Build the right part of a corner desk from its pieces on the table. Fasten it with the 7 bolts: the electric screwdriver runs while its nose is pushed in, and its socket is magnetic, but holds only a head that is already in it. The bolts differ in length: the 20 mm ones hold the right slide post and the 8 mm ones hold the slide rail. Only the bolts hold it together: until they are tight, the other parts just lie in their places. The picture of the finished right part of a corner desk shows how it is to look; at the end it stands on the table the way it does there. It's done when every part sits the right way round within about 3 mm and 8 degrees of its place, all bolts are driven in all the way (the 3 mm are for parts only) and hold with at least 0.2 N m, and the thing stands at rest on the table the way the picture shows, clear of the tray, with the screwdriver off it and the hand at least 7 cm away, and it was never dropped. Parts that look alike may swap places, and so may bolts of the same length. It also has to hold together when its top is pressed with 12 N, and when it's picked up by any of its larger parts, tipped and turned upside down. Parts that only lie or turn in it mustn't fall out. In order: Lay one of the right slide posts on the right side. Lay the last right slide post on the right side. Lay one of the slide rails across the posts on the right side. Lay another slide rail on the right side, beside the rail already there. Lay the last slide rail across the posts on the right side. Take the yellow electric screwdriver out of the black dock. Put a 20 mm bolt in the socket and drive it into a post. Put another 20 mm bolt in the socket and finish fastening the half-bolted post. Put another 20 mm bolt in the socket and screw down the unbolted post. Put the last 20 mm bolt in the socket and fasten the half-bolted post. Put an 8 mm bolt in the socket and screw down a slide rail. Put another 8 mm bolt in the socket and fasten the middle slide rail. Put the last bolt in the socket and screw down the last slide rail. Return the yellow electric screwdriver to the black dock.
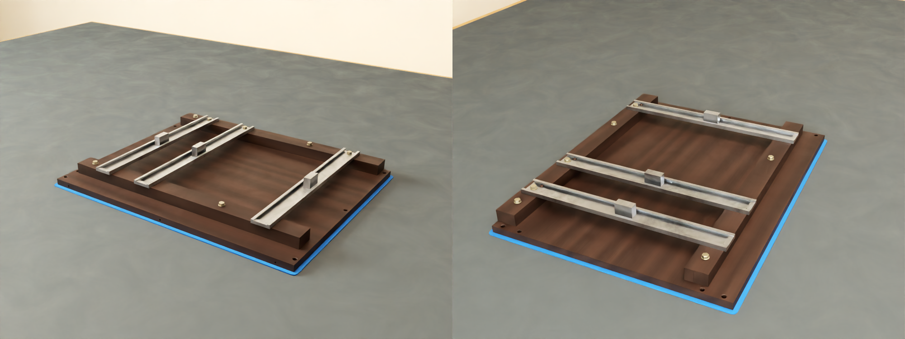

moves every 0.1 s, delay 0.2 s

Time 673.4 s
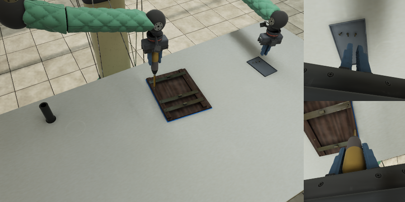C550 R505694472500600500407500464035e387608442 L660729531500600499599500512010e608662647

R499501503
R499500501
R499500501
hold
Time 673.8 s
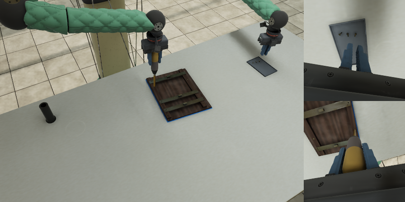C550 R505695473500600500407500464035e387609442 L660729531500600499599500512010e608662647

R499499501
hold
R498499500
R498499500
